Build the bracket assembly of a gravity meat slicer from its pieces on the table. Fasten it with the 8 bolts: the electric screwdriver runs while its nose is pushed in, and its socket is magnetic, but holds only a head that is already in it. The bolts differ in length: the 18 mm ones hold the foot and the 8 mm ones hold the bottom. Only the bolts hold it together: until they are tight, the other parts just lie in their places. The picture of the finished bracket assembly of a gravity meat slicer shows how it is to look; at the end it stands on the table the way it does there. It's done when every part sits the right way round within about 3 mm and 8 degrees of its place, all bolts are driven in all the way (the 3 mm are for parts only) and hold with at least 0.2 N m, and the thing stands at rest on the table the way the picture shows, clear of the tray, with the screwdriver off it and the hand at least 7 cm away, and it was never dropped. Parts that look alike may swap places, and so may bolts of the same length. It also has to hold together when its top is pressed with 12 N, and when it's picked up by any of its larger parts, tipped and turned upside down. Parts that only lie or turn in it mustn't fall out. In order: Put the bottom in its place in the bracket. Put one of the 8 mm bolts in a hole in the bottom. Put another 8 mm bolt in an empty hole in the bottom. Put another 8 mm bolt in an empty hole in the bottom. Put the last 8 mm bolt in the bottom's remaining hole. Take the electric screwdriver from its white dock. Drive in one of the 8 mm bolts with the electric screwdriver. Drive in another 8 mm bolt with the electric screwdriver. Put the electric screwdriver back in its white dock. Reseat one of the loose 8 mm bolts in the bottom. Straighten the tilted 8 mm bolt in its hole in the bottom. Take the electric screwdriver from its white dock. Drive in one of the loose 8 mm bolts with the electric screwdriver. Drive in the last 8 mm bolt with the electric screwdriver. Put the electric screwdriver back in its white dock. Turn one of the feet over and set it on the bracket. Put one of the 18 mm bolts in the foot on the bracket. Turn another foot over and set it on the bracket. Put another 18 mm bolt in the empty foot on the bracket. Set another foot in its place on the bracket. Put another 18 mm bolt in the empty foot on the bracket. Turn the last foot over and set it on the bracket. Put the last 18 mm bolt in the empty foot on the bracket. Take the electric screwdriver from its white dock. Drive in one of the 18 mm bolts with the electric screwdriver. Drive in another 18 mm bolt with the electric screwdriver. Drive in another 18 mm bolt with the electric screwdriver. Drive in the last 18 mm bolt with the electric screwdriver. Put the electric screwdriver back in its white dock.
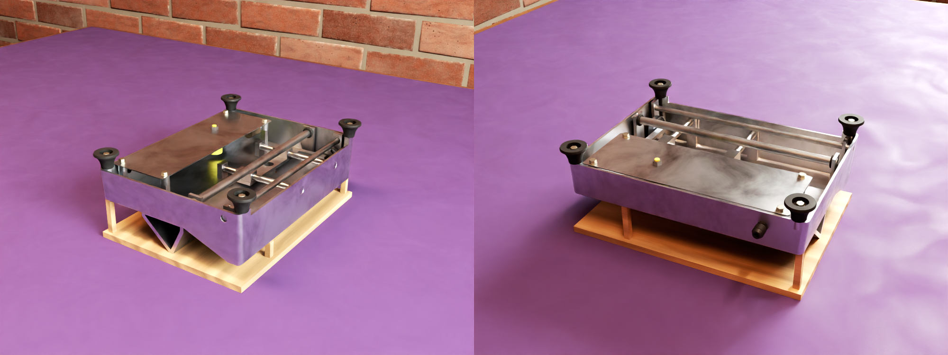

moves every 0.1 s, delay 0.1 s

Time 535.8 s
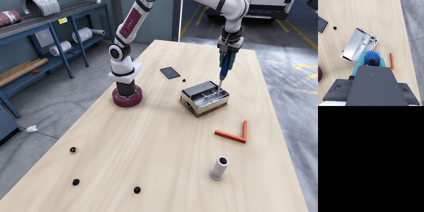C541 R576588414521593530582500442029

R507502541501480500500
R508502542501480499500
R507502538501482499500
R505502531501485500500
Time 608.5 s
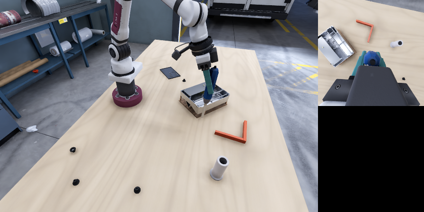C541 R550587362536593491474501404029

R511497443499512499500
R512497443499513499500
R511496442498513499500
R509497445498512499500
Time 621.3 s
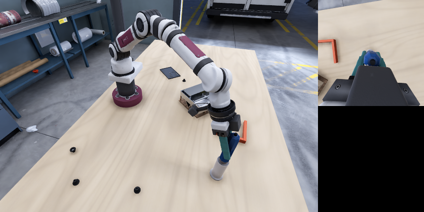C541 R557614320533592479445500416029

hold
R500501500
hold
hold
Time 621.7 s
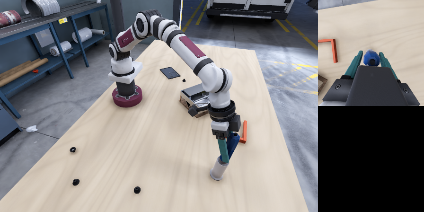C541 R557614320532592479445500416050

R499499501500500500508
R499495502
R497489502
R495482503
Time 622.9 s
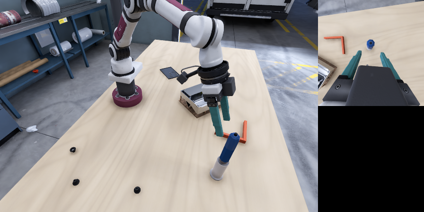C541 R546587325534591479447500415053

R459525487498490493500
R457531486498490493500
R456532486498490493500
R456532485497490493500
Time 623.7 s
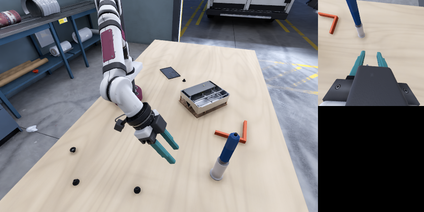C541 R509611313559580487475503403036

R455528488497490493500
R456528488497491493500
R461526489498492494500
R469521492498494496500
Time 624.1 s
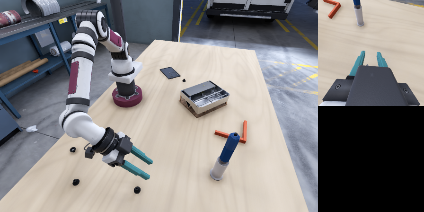C541 R490623308568573494489502401036

R478516495498496497500
R487512497499497498500
R493510498
R496508498500499500500
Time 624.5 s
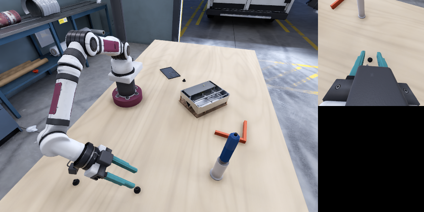C541 R482629306572569497496501400036

R499506499
R501504499
R502504500
R501503500
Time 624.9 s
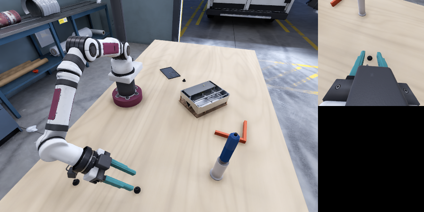C541 R482631306572569498496501400036

R500502500
hold
R500501500
hold
hold
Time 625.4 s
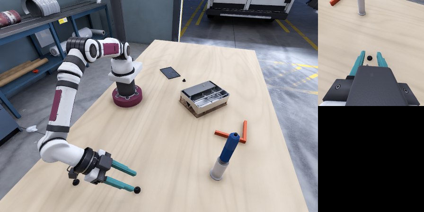C541 R482632306572569498496501400036

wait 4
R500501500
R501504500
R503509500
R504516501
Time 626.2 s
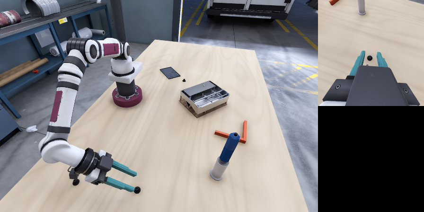C541 R482634306572569498496501400036

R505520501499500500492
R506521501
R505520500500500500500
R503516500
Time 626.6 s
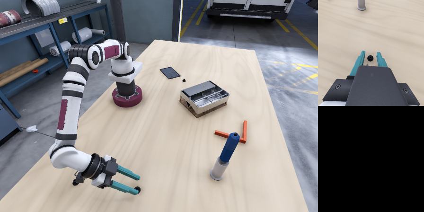C541 R484642307572569497496500400029

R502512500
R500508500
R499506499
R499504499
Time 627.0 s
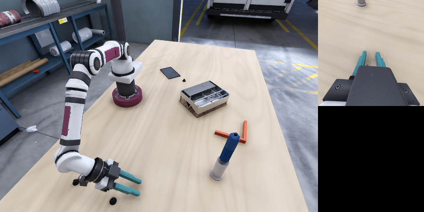C541 R485647306572569498496500400028

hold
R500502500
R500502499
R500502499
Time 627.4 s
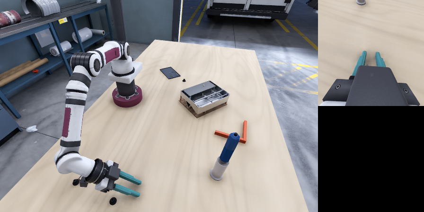C541 R485648306572569498496500400028

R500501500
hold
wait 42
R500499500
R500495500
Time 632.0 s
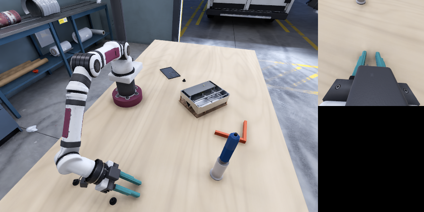C541 R485648306572569497496500400028

R500491500500500500512
R500487500
R500486500
R501488500
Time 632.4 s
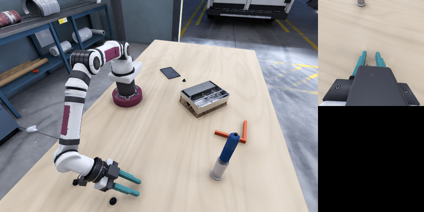C541 R485644306572569497496500400038

R501491500
R500493500
R500494499
R500496500
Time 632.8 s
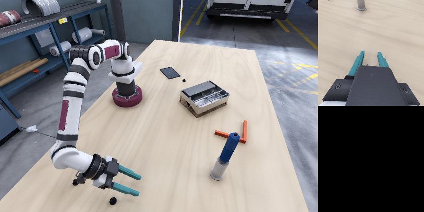C541 R485641306572569497496500400040

R500497500
hold
hold
hold
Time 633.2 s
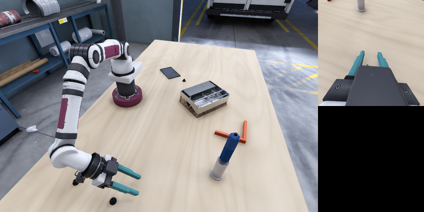C541 R485639306572569497496500400040

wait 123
R500500500500500500496
R499497500500501500500
R496492499
R487488495500504500506
R476487490500508500500
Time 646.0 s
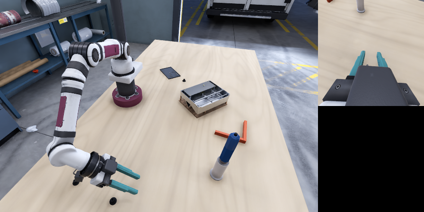C541 R483636305572569495493500400036

R468488486500511500500
R464487485500512500500
R467488487500511500500
R475490491500509500500
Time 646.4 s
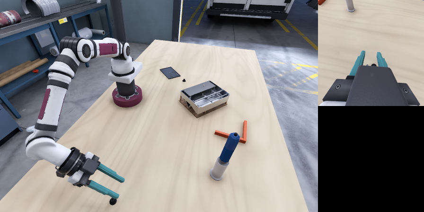C541 R469631299570569484477500403036

R483494494500506500500
R488498496500504500500
R493502497
R497504498500501500500
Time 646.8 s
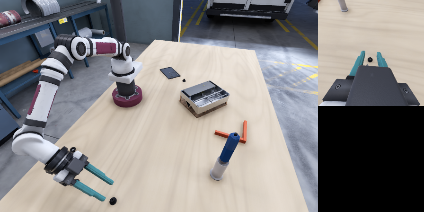C541 R463630298569569479471500404036

R499504499
R500504500
R500504501
hold
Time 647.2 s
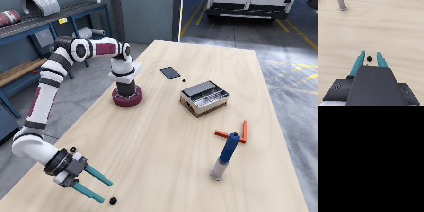C541 R463632297569569479471501404036

R500501500
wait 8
R500501500
R501504500
R502509499
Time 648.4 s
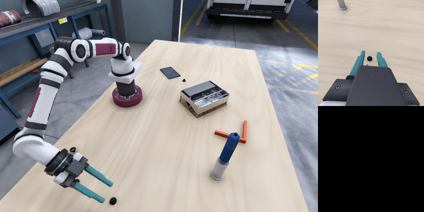C541 R463632297569569479471501404036

R504515499
R505519500500501500492
R506520499
R505519499
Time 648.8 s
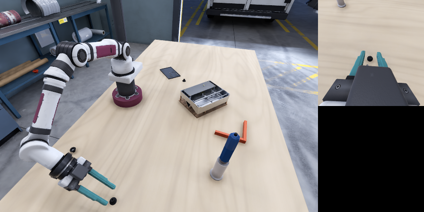C541 R464638297569569479471501404036

R503516499
R501512499
R500508499
R500507500
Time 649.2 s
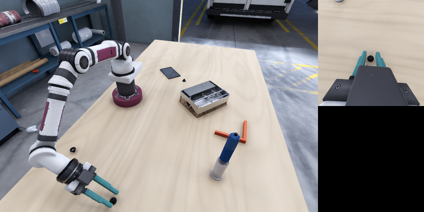C541 R466645297569569479470501405028

R500505500
R499504500
hold
R500502500
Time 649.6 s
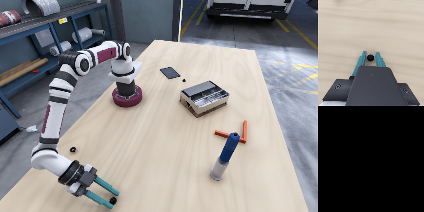C541 R466647297569569479470501405028

hold
R500501499
hold
hold
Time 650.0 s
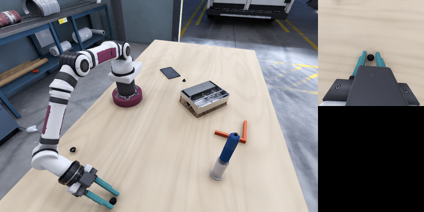C541 R466647297569569479470501405028

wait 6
R501500501
hold
R501500501500500500494
hold
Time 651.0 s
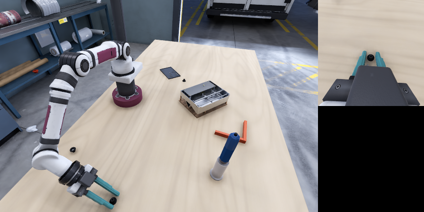C541 R466647297569569479470500405028

hold
R500500500500500500494
hold
R500500500500500500494
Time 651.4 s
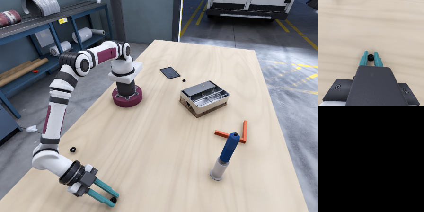C541 R466647297569569479470500405018

hold
R500501501500500500496
hold
R500501500500500501496
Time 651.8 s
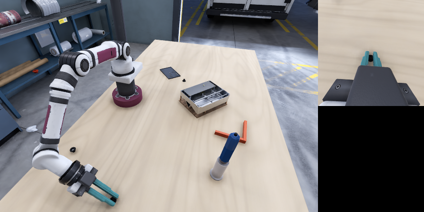C541 R466647297569569478470500405012

R500499500500499502500
R500497501501498505500
R500494501501497510500
R501493502501497515504
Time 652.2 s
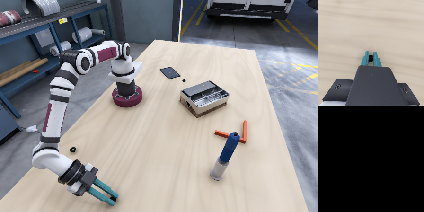C541 R466646297566572480472499404012

R502493502501496517500
R503495503501495518500
R504496504501495518500
R504497504501495518500
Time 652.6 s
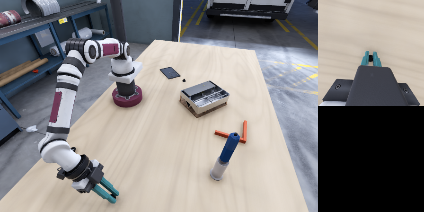C541 R467644298545588484479493402012

R504497504501495519500
R504498505501496519500
R505498505501496518500
R506499506501495518500
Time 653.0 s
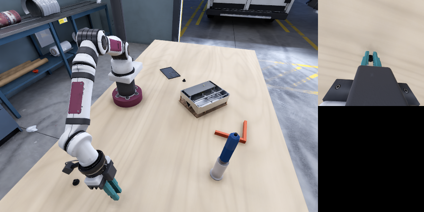C541 R469643300524596487487490401012

R506499506501495519500
R506499506501495519500
R505500506501496518500
R505501507501496518500
